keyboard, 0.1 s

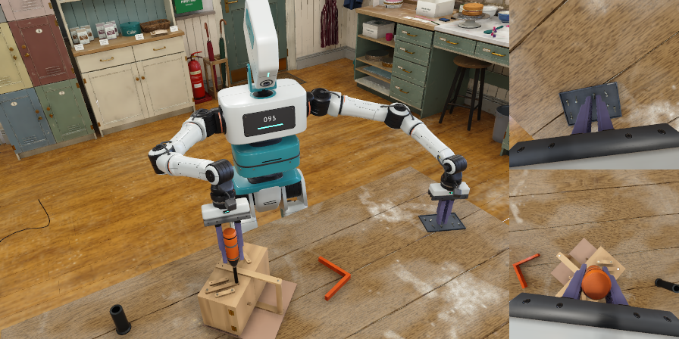R -128 826 817, 5 97 -26, -98 0 -19, 37. L 649 1065 1184, 0 100 0, -100 0 2, 11. Base. Camera 1854, -4 55 84, 100 8 0

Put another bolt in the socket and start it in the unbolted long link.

R> x36 L> w1 z6
